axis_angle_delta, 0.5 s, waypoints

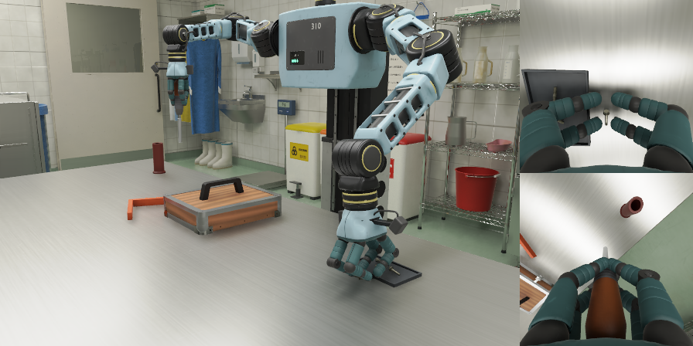R 302 -440 270, 0 0 -100, -71 -71 0, 0, tips 20 -3 130, 19 7 130, -19 5 130, -19 -7 130. L 474 499 2, 1 13 -99, 100 -6 0, 10, tips 19 13 109, 19 -13 109, -19 -13 109, -19 13 109. Base. Camera 1092 961 366, -62 -76 -22, -77 63 -1

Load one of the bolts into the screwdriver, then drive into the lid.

right position: 0.0 0.0 0.1; rotation: 1.00 -0.07 -0.07 0.1; thumb: -0.2 2.2 -1.6; index: 0.0 -3.4 -2.5; middle: 0.0 -3.2 -2.5; ring: 0.0 3.2 -2.4
left position: -0.2 -3.3 4.2; rotation: -1.00 0.04 0.00 7.1; gripper: 1.0; thumb: 0.0 -0.1 0.0; index: 0.0 0.0 0.0; middle: 0.0 -0.1 0.0; ring: 0.0 0.0 0.0
base: 0.0 0.0 0.0
